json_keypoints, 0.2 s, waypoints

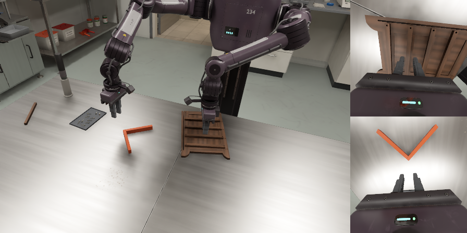R 593 -405 863, -1 -1 -100, 100 -9 -1, 24. L 496 -35 815, 2 0 -100, -95 -31 -1, 24. Base. Camera 1313 88 1490, -76 -24 -60, -33 94 4
{"right": {"points": [594.3, -403.8, 983.2, 571.6, -402.5, 863.3, 615.3, -406.5, 863.0]}, "left": {"points": [493.9, -35.2, 935.0, 474.9, -42.2, 814.7, 516.5, -28.4, 815.3]}, "base": [0.0, 0.0, 0.000]}

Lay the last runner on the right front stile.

{"right": {"points": [594.1, -403.7, 983.1, 571.6, -402.8, 863.3, 615.3, -406.1, 863.0]}, "left": {"points": [494.4, -35.7, 934.5, 474.5, -42.3, 814.3, 516.2, -28.5, 814.7]}, "base": [0.1, -46.6, 0.000]}
